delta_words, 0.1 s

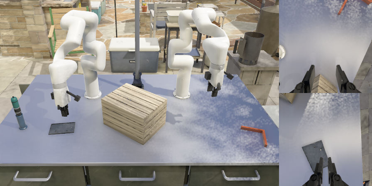R -425 830 1115, 7 98 -21, -18 -19 -96, 11. L 419 727 1183, 0 100 0, 18 0 -98, 50. Camera 976, 0 53 85, 100 0 0

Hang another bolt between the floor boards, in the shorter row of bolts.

R left 30 down 24 near 2 tipnear 1 cw 16 tipright 5 L right 0
